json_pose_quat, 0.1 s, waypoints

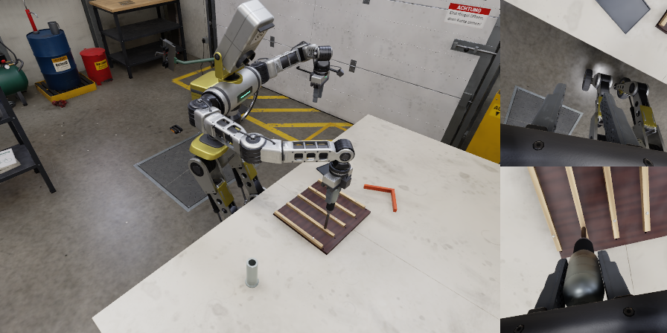R 598 -184 201, -1 0 -100, 28 96 0, 36. L 330 291 320, 0 1 -100, 1 -100 -1, 44. Base. Camera 769 -1037 1011, -40 66 -63, 85 52 0
{"right": {"position": [0.598, -0.184, 0.201], "rotation": [0.003, -0.139, -0.990, 0.000], "gripper": 0.036}, "left": {"position": [0.330, 0.291, 0.320], "rotation": [0.005, -1.000, -0.003, -0.001], "gripper": 0.044}, "base": [0.000, 0.000, 0.000]}

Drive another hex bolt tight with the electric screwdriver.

{"right": {"position": [0.597, -0.184, 0.194], "rotation": [0.005, -0.140, -0.990, 0.001], "gripper": 0.026}, "left": {"position": [0.331, 0.291, 0.320]}}
